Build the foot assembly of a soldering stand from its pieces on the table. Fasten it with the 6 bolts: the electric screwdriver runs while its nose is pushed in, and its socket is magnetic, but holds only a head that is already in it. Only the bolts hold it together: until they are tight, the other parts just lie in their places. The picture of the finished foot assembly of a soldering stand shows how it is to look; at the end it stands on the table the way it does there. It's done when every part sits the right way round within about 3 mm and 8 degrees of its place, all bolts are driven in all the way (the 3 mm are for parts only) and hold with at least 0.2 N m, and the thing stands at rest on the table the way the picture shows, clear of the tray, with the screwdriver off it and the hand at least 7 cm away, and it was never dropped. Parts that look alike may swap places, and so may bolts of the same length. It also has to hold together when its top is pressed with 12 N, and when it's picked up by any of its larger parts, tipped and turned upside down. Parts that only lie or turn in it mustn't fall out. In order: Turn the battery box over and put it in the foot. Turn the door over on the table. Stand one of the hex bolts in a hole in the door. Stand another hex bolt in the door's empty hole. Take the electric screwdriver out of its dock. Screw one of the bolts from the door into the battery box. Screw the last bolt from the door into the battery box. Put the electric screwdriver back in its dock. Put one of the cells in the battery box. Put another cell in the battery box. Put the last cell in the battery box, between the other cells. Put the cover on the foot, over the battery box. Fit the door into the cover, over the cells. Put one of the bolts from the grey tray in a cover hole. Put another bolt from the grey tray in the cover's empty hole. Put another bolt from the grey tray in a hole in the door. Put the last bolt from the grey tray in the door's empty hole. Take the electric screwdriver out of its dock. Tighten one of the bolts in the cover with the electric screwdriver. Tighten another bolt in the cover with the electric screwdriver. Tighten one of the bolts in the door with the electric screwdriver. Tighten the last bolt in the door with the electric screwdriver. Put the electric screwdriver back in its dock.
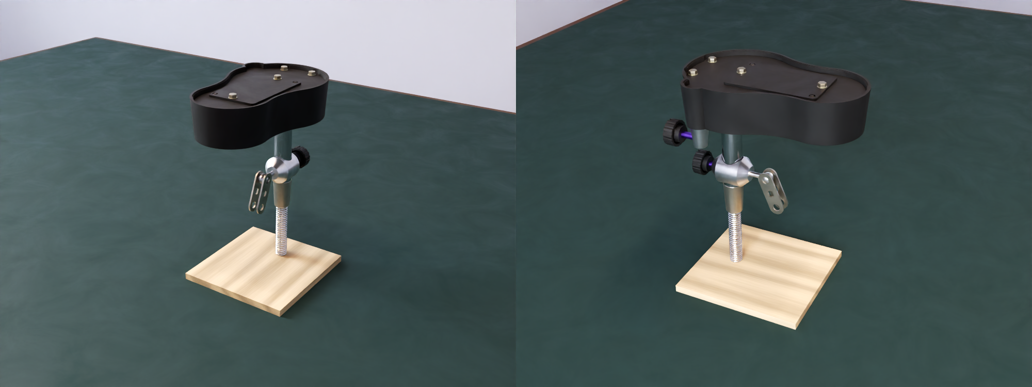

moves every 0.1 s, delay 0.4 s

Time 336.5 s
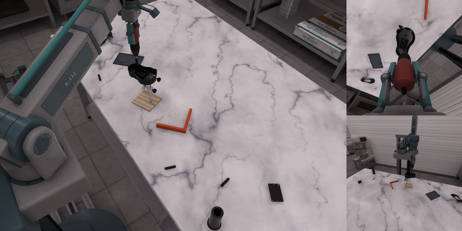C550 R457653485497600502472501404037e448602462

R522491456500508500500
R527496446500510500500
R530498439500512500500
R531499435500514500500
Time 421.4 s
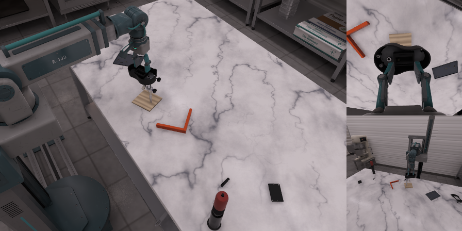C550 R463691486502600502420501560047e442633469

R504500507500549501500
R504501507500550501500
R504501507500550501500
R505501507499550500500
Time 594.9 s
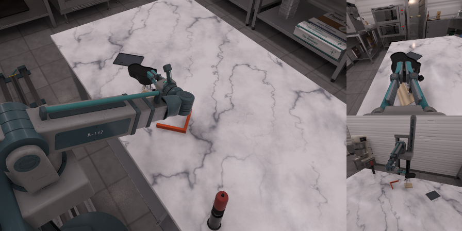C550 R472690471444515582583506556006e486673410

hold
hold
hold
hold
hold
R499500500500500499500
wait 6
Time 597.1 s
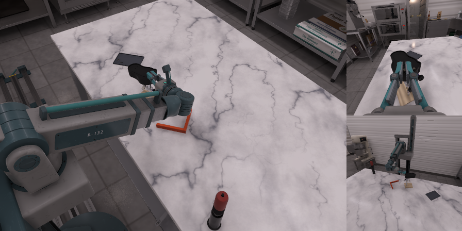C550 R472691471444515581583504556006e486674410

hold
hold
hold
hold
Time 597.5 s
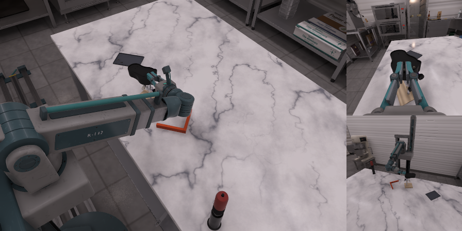C550 R472692471444515581583504556006e486675410

R500500500500500500515
R500500500500500500507
hold
hold
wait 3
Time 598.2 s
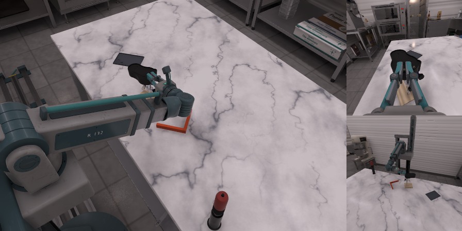C550 R472692471444515581583504556014e486675410

hold
hold
hold
hold
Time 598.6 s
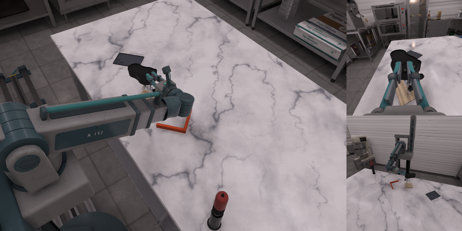C550 R472692471444515581583504556013e486675410

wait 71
R500499500
R501498500
R501496499
R501493499
R500490501501500498500
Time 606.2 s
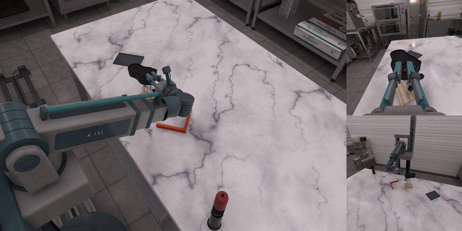C550 R472692471444515581583504556013e486675410

R499488504501499496500
R497487511503496491500
R495487519506493484500
R493488530509489476500
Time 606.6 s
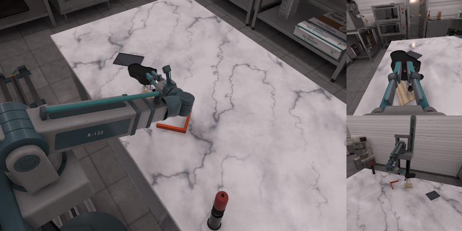C550 R472690470444515581583504556013e486673410

R492488540513486468500
R490489548516482463503
R489489553518480460503
R489488555520478459503
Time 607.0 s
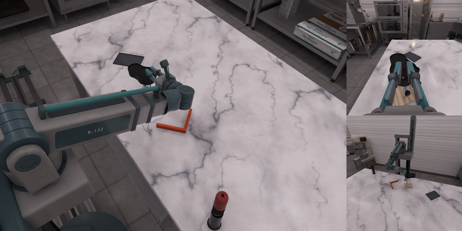C550 R471687475442519579579490561013e486668415

R488488554520477459503
R489488553521476460495
R489489552521474461500
R489491551521473461500
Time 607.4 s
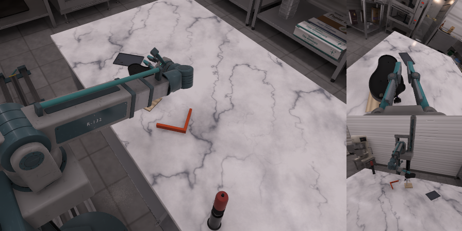C550 R468683492437533570549447569016e487660432

R488494550521472462500
R486499546521471463500
R484505541521470464500
R482512534521468465500
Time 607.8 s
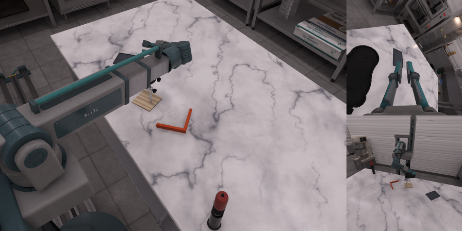C550 R465680508436546561502421561011e487652452

R481518528521467466500
R480522524521466467500
R479524521520465468500
R479525520520464469500
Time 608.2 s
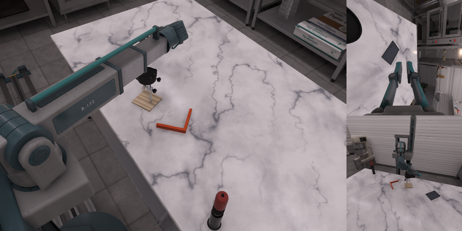C550 R460682521438558552454419536011e483646469

R478525520519463469500
R479526521518462470500
R479525521517461471500
R479525521516459472500
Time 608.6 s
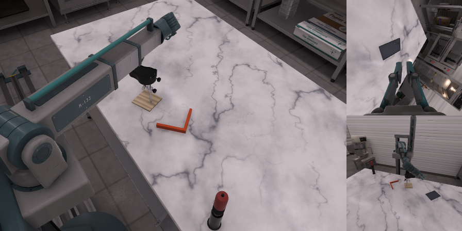C550 R454689527442569543423437497011e477647480

R479524521516458473500
R480525521515458474500
R480526522514457475500
R480527522513456476500
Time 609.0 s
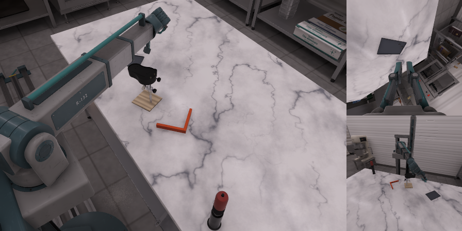C550 R448696533448578535417462459011e468648491

R480527521512455477500
R479526521511455478500
R478525520509454478500
R478524521508453479500
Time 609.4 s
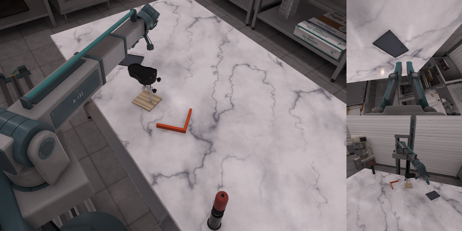C550 R442704540457586526438492422011e458651502

R477524521507453480500
R478524521505452481500
R478524521504452482500
R478525521503451482500
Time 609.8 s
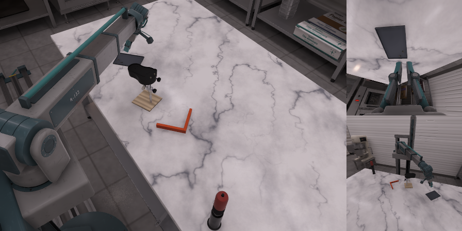C550 R435712546467593517482511402011e447655513

R479525521501451483500
R480526520500454484500
R482526519499458486500
R485526515498465489500
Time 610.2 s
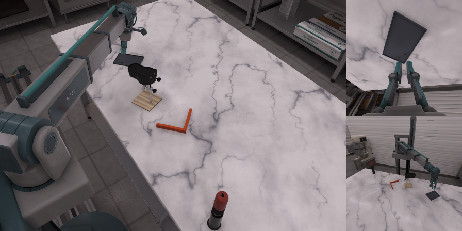C550 R429720552480598508535515407011e435659523

R490525511498474492500
R493522507498483495500
R497517504
R499512502
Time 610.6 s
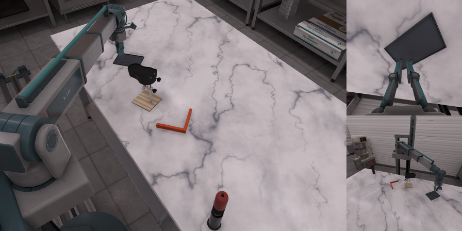C550 R423728558494600501574506433011e423665532

hold
R500504500500499500500
hold
hold
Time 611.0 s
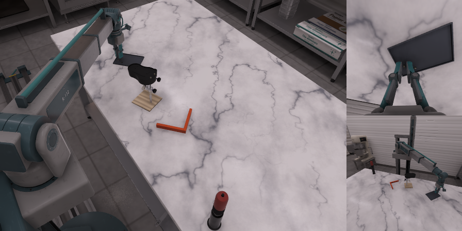C550 R422734559498600499583501445011e420671535

hold
hold
hold
hold
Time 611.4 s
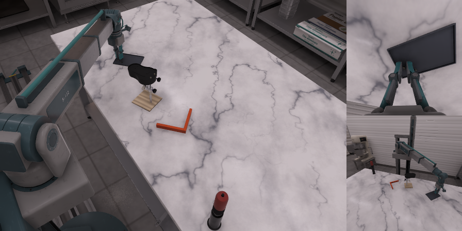C550 R422735559498600499584501445011e420672535

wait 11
R500502500
R500505500
R500508500
R500509500
R500507500
hold
R500500500
hold
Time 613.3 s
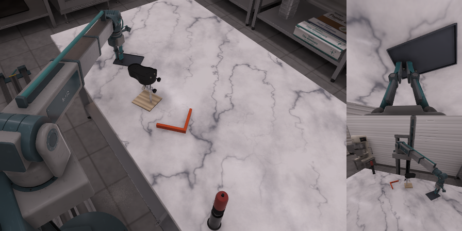C550 R422736559498600499584501445011e420673535

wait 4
R500500500500500500494
R500500500500500500494
R500500500500500500494
hold
hold
hold
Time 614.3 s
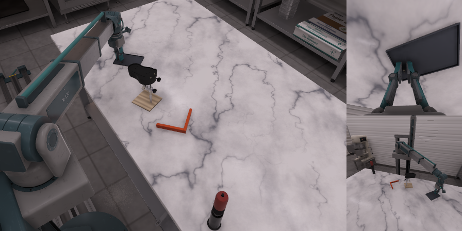C550 R422737559498600499584501445011e420674535

hold
hold
hold
hold
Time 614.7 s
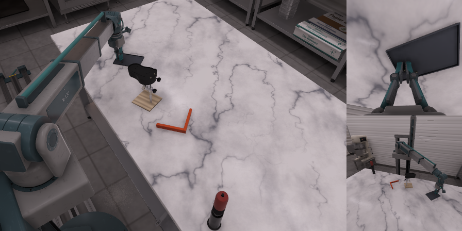C550 R422737559498600499584501445006e420674535

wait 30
R500499500
R500498500
R500495500
R501492499
R501488498500501499500
R502485496500502498500
R506481490502505495500
R511477483503509491500
R519472473505514485500
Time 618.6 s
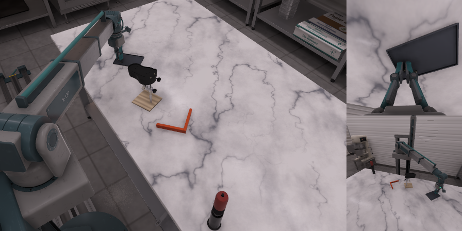C550 R422736559498600499584501445006e420672535

R525466464508519480500
R530462455510523475500
R533460449512525473500
R535459447513525472500
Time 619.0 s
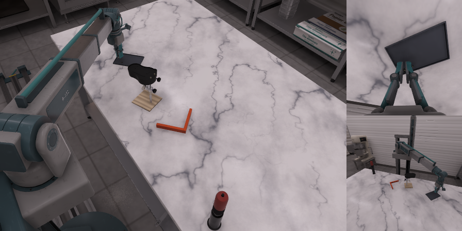C550 R424730556504600501580497440006e418666530

R537458448515524472500
R537457448516522472500
R538456449516521471500
R537455448517520472500
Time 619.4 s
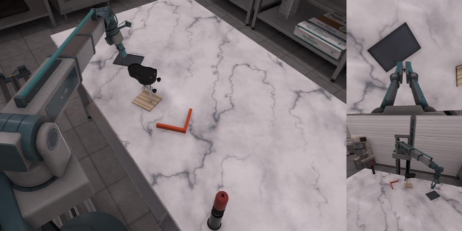C550 R433719543529595507562486423006e413659512

R536455448517518472500
R535455447517516472500
R533456447517515472500
R531460445516513473500
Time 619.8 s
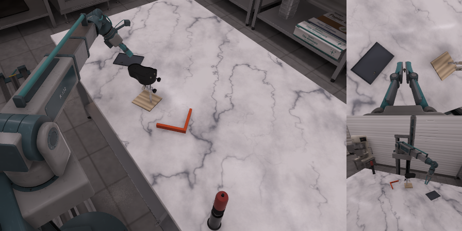C550 R445706527557581510537485408006e409655494

R528466441515511475500
R524475437514509477500
R520484435512508479500
R515494440510506482500
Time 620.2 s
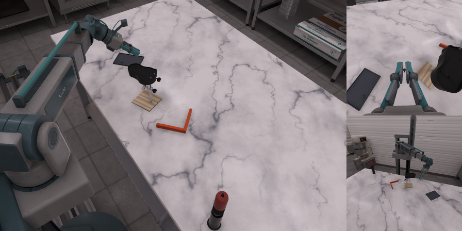C550 R456692511580559511518495402006e408654478

R511503449508505486500
R507510462505503490500
R504515475503502494500
R501517486
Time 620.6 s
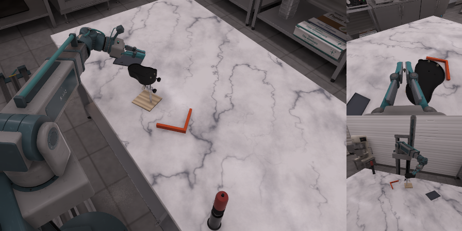C550 R464684492592537510508506400006e408659460

R500515493
R500511497
R500507499
hold
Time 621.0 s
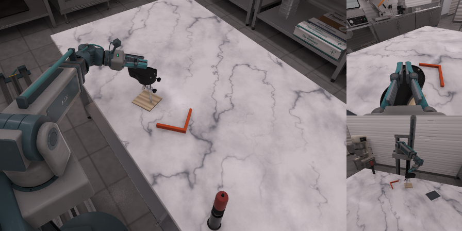C550 R466686480596526508506511401006e408665452

hold
hold
hold
hold
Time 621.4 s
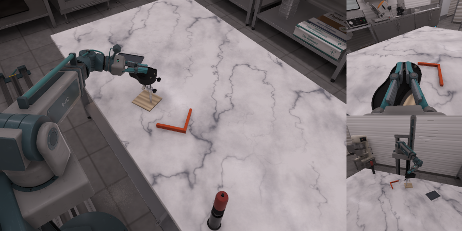C550 R466690479596525508505511401006e408668451

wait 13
R501500500
R501500500500500501500
hold
hold
hold
hold
hold
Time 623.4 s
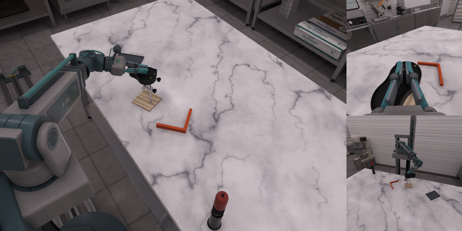C550 R466690479596526508505511401006e408668451

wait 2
R500502500
R500504500
R500506500
R500506500
R500505500
hold
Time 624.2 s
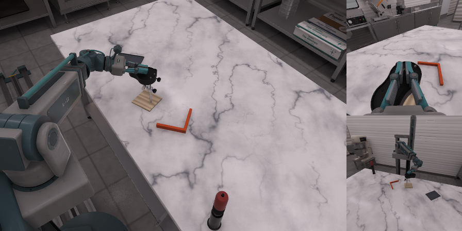C550 R466690479596527508505511401006e408668451

hold
hold
hold
hold
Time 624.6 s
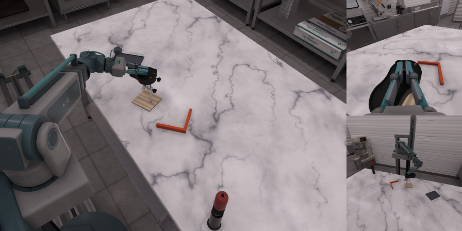C550 R466692479596526508505511401006e408669451

hold
hold
R500500500500500500507
hold
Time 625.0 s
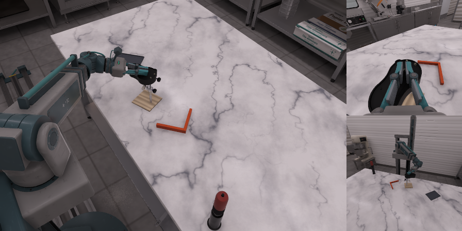C550 R466692479596526508505511401006e408669451

hold
hold
hold
hold
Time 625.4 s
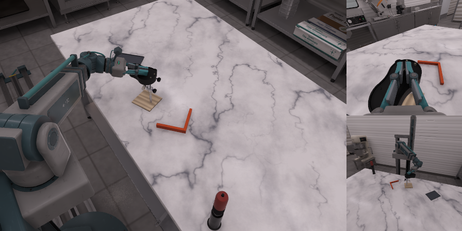C550 R466692479596526508505511401006e408669451

hold
hold
hold
hold
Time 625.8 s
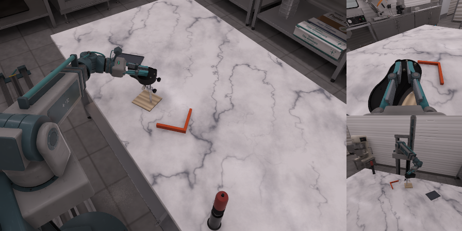C550 R466692479596526508505511401013e408669451

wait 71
R500499500
R500498500
R500495500
R500493500
R500490500
R499487501
R498486507501500502503
R497485517501500504503
R495487531502500508503
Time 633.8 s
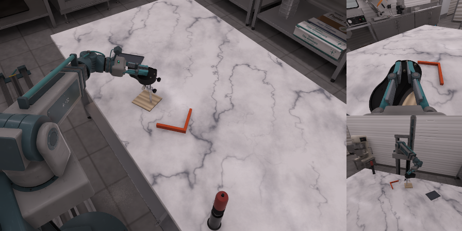C550 R466691479596527508505511401013e408668451

R493490544503500512495
R489496554503500516500
R485505560503500520500
R480516561503500524500
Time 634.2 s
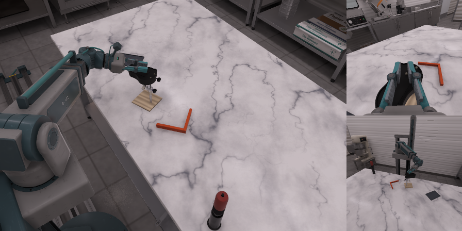C550 R465686483595530508505512401016e408663455

R474527560503500527500
R470535557502500530500
R467541555500499531500
R466543554499499532500
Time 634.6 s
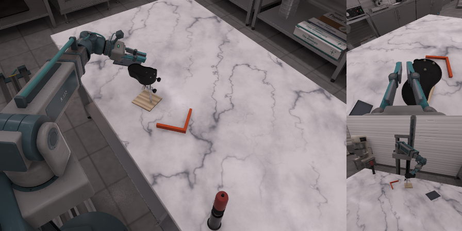C550 R462686498589544509502516401011e408656471

R466544553498498533500
R466544552497498533500
R466545552496497534500
R466546552495497534500
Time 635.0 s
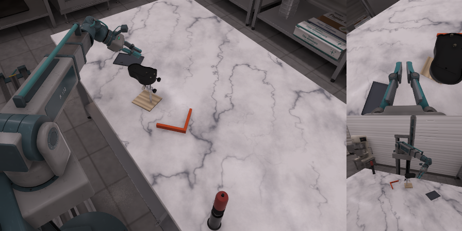C550 R453697515572569510497517402011e410654487

R465546552495496534500
R467545549494496532500
R470542544494495529500
R477539537495496524500
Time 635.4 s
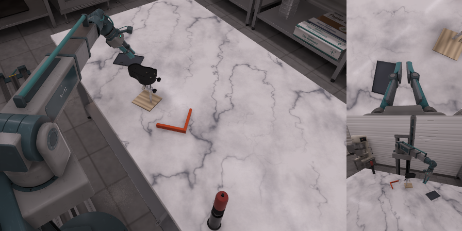C550 R443711531544589508493512401011e415656504

R483535527496496519500
R488529518498497513500
R493521510
R497514504
